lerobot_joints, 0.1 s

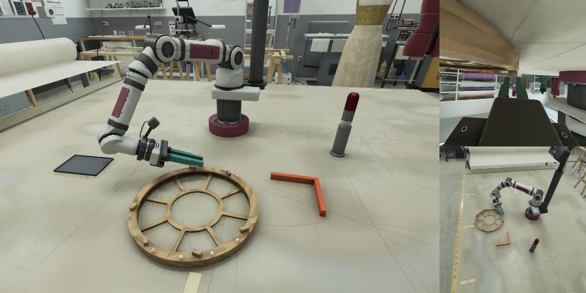R joints 31 74 70 -5 121 -18, 337 -37 47, -32 87 -37, -94 -34 3, 13. Camera 882 136 418, -85 -17 -49, -19 98 -1
{"j1.pos": 30.9, "j2.pos": 73.7, "j3.pos": 70.5, "j4.pos": -5.2, "j5.pos": 120.5, "j6.pos": -17.7, "grip.pos": 16}

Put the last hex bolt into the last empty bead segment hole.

{"j1.pos": 32.7, "j2.pos": 71.4, "j3.pos": 68.6, "j4.pos": -8.6, "j5.pos": 123.2, "j6.pos": -24.2, "grip.pos": 13}
